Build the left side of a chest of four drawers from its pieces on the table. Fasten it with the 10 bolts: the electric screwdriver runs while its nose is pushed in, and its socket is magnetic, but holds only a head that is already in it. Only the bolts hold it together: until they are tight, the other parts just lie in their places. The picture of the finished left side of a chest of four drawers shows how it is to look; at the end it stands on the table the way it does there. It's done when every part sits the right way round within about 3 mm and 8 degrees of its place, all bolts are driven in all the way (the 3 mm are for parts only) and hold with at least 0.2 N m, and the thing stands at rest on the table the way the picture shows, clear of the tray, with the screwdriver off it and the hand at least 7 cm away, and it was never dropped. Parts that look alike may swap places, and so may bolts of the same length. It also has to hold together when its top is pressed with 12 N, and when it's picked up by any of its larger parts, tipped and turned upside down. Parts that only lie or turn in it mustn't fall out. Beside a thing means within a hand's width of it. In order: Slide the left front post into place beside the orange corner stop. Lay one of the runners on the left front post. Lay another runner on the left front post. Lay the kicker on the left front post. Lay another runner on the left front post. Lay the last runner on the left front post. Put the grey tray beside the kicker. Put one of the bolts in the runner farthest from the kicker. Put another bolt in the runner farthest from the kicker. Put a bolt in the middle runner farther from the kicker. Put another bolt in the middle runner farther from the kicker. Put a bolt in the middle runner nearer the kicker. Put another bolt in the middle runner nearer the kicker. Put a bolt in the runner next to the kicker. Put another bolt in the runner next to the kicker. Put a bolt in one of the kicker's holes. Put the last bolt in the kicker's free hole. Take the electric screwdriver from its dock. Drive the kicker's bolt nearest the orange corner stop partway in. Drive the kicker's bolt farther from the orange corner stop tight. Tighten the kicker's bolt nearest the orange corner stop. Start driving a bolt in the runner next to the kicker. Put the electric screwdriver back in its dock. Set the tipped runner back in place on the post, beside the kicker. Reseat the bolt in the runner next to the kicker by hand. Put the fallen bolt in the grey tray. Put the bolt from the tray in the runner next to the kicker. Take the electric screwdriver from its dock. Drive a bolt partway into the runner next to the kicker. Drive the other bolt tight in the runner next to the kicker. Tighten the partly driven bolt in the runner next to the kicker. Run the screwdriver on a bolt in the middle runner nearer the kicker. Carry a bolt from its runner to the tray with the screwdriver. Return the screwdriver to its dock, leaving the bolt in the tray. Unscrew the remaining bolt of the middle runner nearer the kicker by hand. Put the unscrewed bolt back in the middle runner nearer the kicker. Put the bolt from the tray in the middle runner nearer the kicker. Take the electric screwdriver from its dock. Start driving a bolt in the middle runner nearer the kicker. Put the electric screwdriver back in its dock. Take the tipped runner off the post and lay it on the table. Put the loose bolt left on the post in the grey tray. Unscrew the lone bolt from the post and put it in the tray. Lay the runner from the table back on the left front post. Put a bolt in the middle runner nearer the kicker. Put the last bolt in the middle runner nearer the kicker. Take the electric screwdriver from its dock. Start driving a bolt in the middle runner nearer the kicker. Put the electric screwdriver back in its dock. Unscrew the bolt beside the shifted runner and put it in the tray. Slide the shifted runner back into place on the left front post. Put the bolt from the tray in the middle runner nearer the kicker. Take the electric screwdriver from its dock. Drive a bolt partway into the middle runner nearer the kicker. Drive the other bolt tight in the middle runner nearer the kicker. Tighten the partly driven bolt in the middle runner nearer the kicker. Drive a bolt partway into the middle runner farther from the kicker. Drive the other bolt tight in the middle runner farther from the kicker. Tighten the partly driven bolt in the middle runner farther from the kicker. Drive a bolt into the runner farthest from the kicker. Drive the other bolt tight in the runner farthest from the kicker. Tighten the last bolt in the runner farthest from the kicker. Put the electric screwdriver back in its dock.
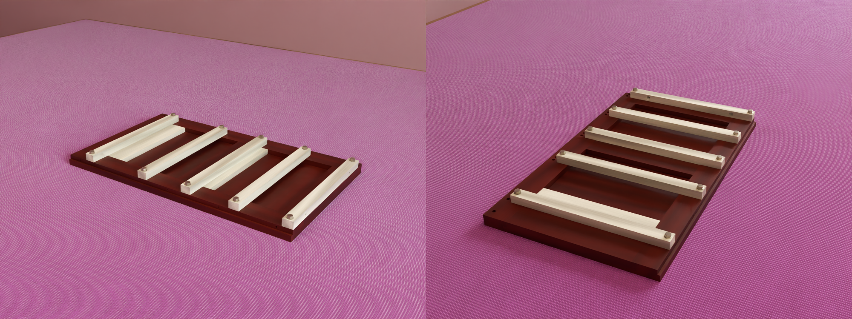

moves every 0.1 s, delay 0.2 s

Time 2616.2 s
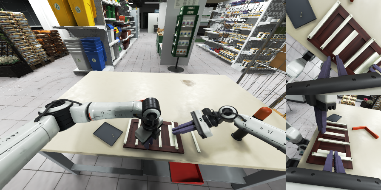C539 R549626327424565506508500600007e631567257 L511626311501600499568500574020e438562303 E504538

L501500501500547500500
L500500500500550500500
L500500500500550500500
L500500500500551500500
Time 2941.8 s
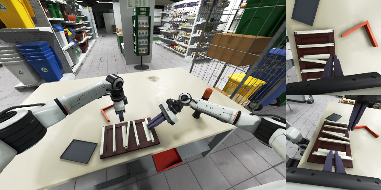C538 R507627334427566480475501597009e606571293 L463618342497600503468496595006e422551282 E484538

L473504481504515512500
L473504481504515512500
L473504481504514512500
L473504480503514512500
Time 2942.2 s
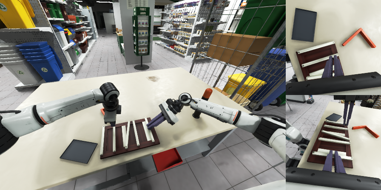C538 R507627334427566480475501597009e606571293 L452619334483598514491485598006e408551277 E484538

L473504480502514513500
L473503481502513513500
L474503482502513514500
L474503482501513514500
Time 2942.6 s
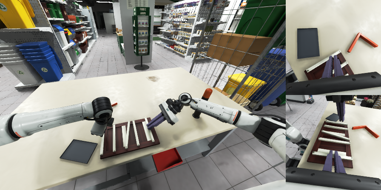C538 R507627334427566480475501597009e606571293 L440621325470592525516480597006e398549272 E484538

L473503481501512514500
L473503480500512515500
L474503480500512516500e492495494
L474502481500511515500
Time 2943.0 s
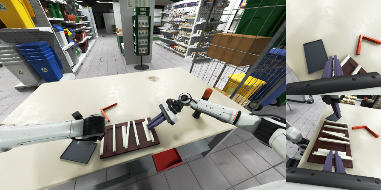C538 R507627334427566480475501597009e606571293 L429622317458584534539482590006e392548267 E484538

L475502482500510514500
L479504485499508513500
L487508490499505509500
L494510495500503505500
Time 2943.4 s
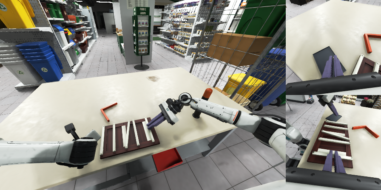C538 R507627334427566480475501597009e606571293 L418622309447573543557493582006e388546263 E484538

L497511498
L499510499
L500507499
L500504500
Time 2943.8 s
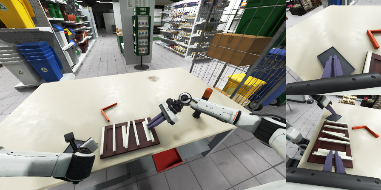C538 R507627334427566480475501597009e606571293 L414626306443568546562499578006e388549263 E484538

L500503500
hold
hold
hold
